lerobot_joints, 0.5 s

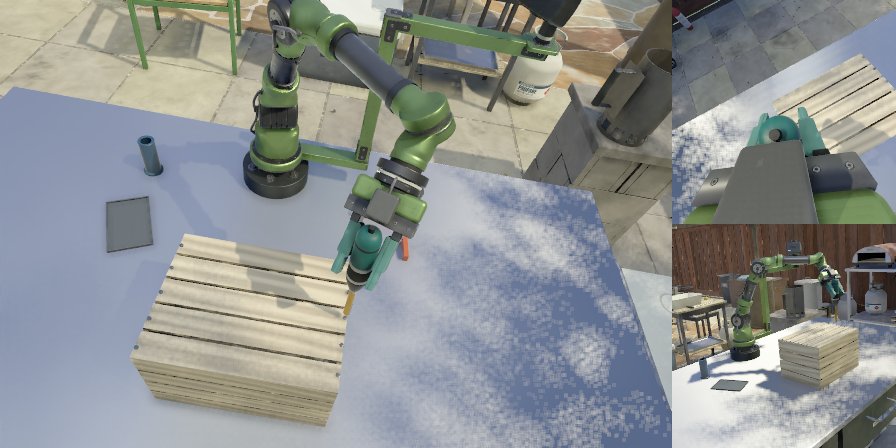R joints -17 21 28 74 -76 83 49, 495 213 353, 66 -24 -71, -34 -94 0, 39. Camera 820 168 840, -64 1 -77, -13 98 12
{"j1.pos": -17.2, "j2.pos": 20.9, "j3.pos": 28.0, "j4.pos": 74.4, "j5.pos": -75.9, "j6.pos": 82.9, "j7.pos": 49.3, "grip.pos": 41}

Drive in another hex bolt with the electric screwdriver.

{"j1.pos": -17.7, "j2.pos": 14.0, "j3.pos": 29.0, "j4.pos": 82.9, "j5.pos": -74.1, "j6.pos": 82.9, "j7.pos": 52.8, "grip.pos": 31}
